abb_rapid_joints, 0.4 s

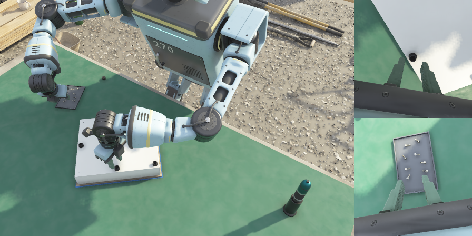R joints 101 58 -103 95 86 -97 9, 398 -413 818, -43 -25 -87, -50 87 0, 36. L joints 92 11 -73 75 67 -96 -30, 548 36 869, 0 0 -100, -100 0 0, 32. Torso joints 436. Base. Camera 937 558 1819, -54 -36 -76, -55 83 0
T_ROB_R: MoveAbsJ [101.1,57.7,-103.1,94.6,85.8,-97.0,9.0], vmax, fine, tool0;
T_ROB_R: g_MoveTo 36.1;
T_ROB_L: MoveAbsJ [92.3,11.0,-73.4,74.6,66.8,-95.5,-30.5], vmax, fine, tool0;
T_ROB_L: g_MoveTo 32.0;
Set_torso [435.7];
Set_base [0.0,0.0,0.0];

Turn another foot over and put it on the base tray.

T_ROB_R: MoveAbsJ [101.0,57.9,-103.1,94.5,85.7,-96.7,8.6], vmax, fine, tool0;
T_ROB_L: MoveAbsJ [92.4,10.6,-73.6,74.4,66.7,-95.6,-30.3], vmax, fine, tool0;
Set_base [-1.5,-14.2,-1.9];
